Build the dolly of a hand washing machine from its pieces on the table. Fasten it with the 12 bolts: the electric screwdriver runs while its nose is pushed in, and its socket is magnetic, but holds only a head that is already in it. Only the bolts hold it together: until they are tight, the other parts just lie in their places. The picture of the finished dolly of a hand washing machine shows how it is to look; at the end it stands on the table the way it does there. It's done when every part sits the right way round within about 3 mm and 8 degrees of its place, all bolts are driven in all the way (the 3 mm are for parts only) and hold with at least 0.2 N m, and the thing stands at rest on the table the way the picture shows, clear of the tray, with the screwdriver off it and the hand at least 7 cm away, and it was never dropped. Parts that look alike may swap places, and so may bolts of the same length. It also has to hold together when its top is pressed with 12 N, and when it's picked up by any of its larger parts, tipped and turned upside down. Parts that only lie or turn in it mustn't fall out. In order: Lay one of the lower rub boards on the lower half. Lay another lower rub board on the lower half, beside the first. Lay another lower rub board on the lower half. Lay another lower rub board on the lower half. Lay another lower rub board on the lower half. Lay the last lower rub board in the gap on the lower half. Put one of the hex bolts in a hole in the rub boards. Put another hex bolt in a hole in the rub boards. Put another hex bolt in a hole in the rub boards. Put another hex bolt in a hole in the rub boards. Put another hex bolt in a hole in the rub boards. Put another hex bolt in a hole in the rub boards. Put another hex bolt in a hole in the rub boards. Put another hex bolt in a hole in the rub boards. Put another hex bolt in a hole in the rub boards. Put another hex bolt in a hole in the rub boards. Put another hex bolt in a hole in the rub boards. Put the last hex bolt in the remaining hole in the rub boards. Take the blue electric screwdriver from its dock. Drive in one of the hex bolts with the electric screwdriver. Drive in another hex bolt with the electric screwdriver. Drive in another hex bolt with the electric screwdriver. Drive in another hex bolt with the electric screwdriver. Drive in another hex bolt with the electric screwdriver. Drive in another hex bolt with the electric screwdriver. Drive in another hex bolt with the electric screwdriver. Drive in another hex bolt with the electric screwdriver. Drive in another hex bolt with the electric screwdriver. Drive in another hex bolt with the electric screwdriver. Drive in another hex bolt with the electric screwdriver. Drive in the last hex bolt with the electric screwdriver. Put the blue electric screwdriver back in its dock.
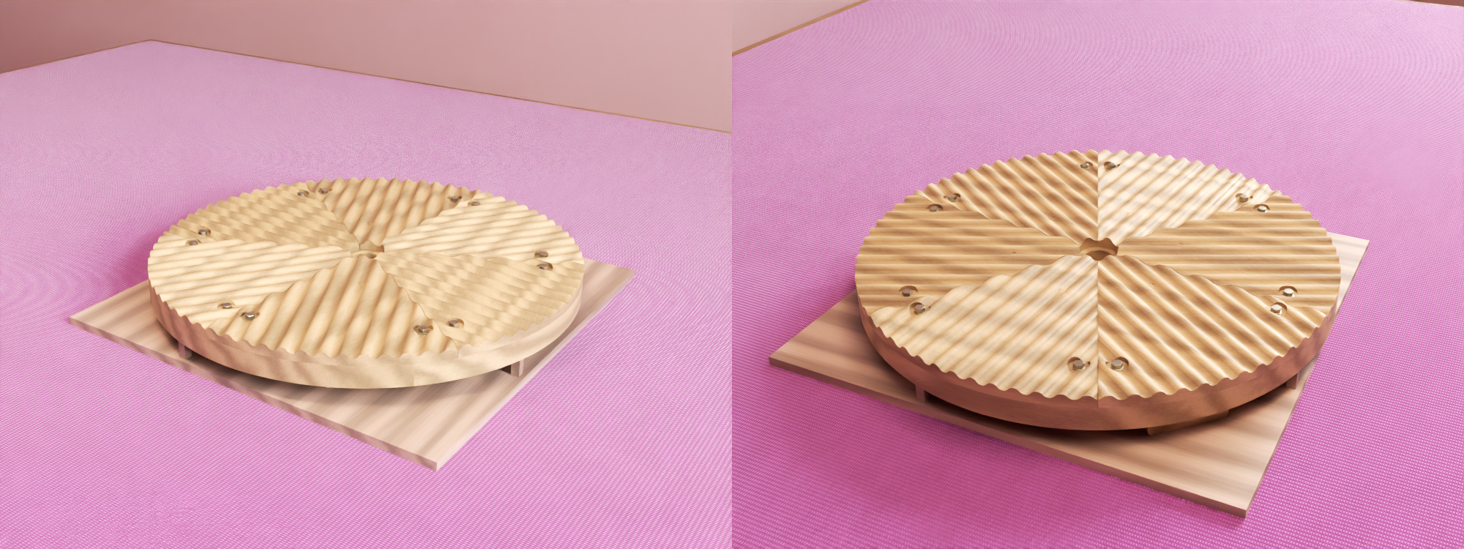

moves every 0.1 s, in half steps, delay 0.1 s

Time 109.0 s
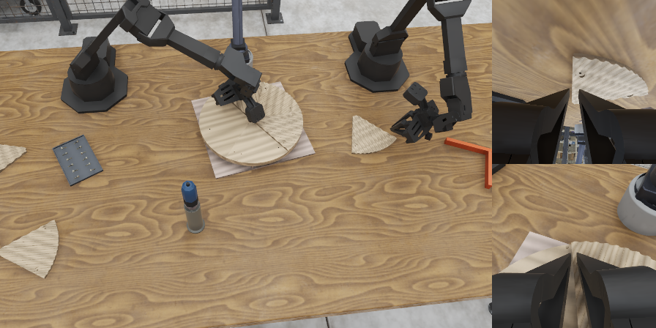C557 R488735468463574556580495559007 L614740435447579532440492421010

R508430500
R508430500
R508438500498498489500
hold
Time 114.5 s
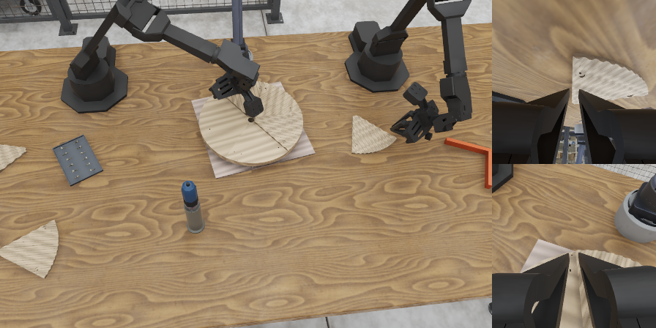C557 R484727466464574557581494559011 L614740435447579532440492421010

R405446408495524493500
R400450403493528492500
R400456403493528492500
R398462403493530494500
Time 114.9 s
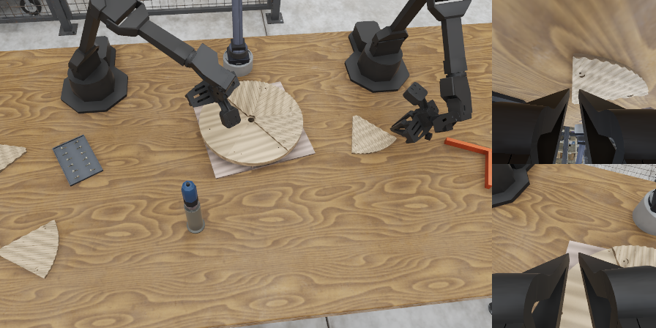C557 R469722451472574561588494548011 L614740435447579532440492421010

R396466404495532495500
R392468403495534495500
R387470405495534497500
R386472410493534496500
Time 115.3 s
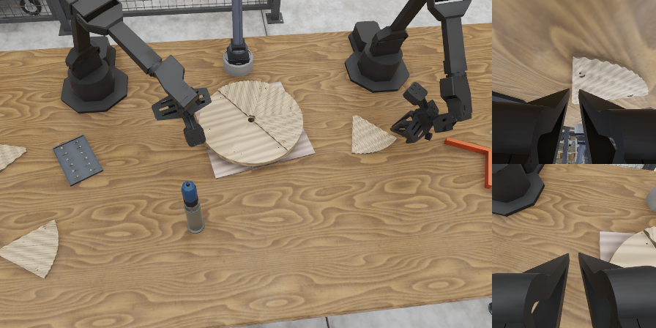C557 R455720438482575564594494534011 L614740435447579532440492421010

R385476416495534497500
R382478422495536497500
R379482425494536499500
R374488430496538499500
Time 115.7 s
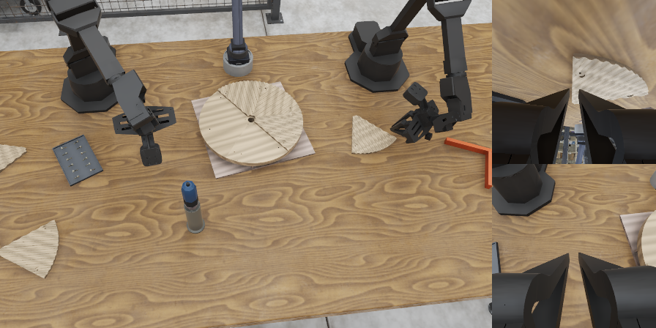C557 R437719424494575565599494515011 L614740435447579532440492421010

R371498436498536500500
R368502439498538500500
R363504440498538502500
R361506444498538502500
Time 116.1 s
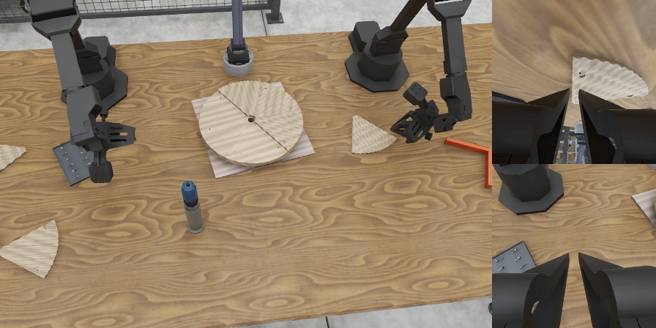C557 R414720411510576564599495491011 L614740435447579532440492421010

R361510450498538502500
R358510456496536499500
R357514461498536502500
R354516467498534502500
